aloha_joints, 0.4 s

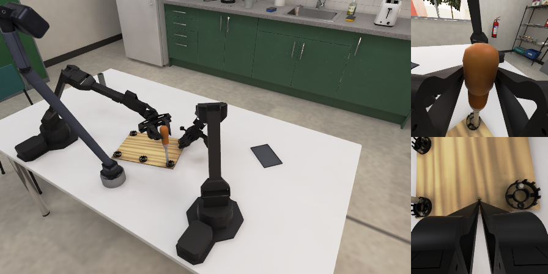R joints 37 21 109 42 56 89, 312 -138 783, -31 46 -83, 94 26 -20, 2. L joints 65 34 83 101 48 63, 191 -154 940, -38 -91 -16, -92 38 0, 37. Camera -491 -757 1633, 68 40 -62, 52 -86 0
[1.128, 0.586, 1.440, 1.771, 0.844, 1.099, 0.55, 0.649, 0.371, 1.898, 0.729, 0.974, 1.557, 0.02]

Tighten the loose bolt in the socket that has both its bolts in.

[1.128, 0.591, 1.440, 1.771, 0.845, 1.100, 0.48, 0.649, 0.371, 1.898, 0.729, 0.974, 1.557, 0.00]
